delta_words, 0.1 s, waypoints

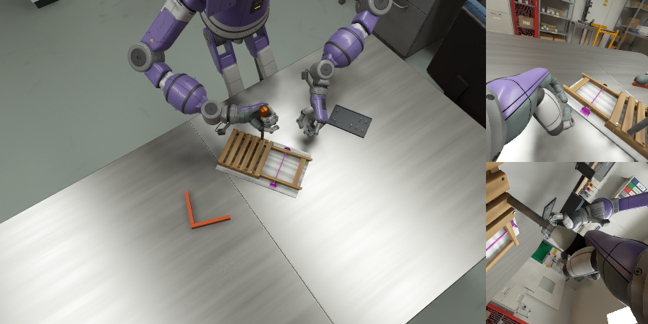R 85 935 589, 74 3 -67, 67 5 74, 0, tips 35 63 103, 20 37 70, 5 36 69, -9 32 63. L 180 1043 648, -60 70 -39, -55 0 84, 3, tips 17 -34 106, 18 -60 108, 6 -43 74, -10 -41 66. Base. Camera 1100, -3 89 45, 100 3 0

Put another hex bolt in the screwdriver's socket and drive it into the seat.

R down 2 tipright 1t499503499i502509487m500509487r499512490 L right 1 near 1 close 1t500500499i500500500m500500500r500500500 B500500500
